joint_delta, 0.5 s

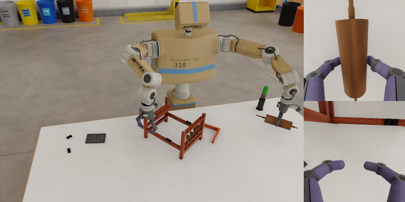R joints 113 28 -128 68 -72 26 90, 489 -359 151, 0 -3 -100, 79 61 -2, 35, tips 0 -26 130, 0 25 131. L joints 99 36 -125 49 -69 24 -117, 485 458 75, 0 0 -100, 73 -69 0, 46, tips 0 31 145, 0 -32 146. Torso joints 460. Base. Camera 1446 -535 1006, -81 17 -56, 21 98 1

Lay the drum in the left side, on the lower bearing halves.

R500500500500500500500501t500499500i500500500 L590527519657451469454485t500474491i500537486 B500500500
